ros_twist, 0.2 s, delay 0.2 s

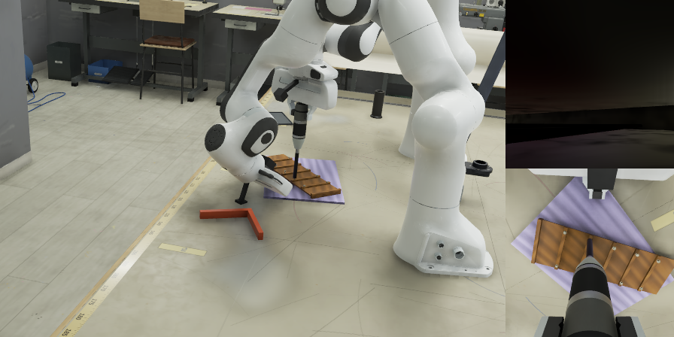R 418 85 217, 0 0 -100, 87 -50 0, 37. L 473 154 21, -41 -64 -65, 84 -54 0, 0. Camera 202 1715 701, 19 -91 -37, -97 -23 7

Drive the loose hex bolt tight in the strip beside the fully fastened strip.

right_twist: {linear: {x: -0.001, y: -0.002, z: -0.003}, angular: {x: 0.00, y: 0.00, z: 0.00}}
right_gripper: {position: 0.000}
left_twist: {linear: {x: 0.000, y: 0.000, z: 0.000}, angular: {x: 0.00, y: 0.00, z: 0.00}}
left_gripper: {position: 0.000}
